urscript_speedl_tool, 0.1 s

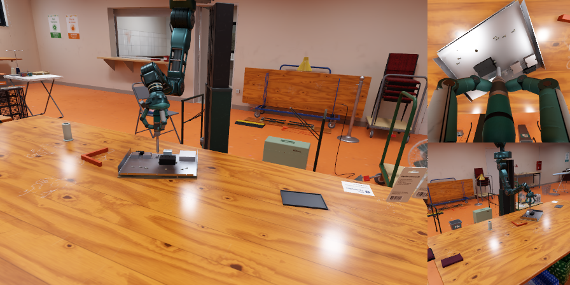R -221 336 1072, -2 100 -2, -57 1 82, 24, tips 0 -21 136, 18 11 136, -16 9 135. Base. Camera 494, 2 34 94, 100 -5 0

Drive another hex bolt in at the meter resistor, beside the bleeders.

speedl(in_tool([-0.011, 0.103, 0.041, 0.00, 0.00, 0.00]), a=5)
rq_move(240)
set_thumb([0.000, 0.000, 0.000])
set_index([0.000, 0.000, 0.000])
set_middle([0.000, 0.000, 0.000])
set_base([0.000, 0.000, 0.00])
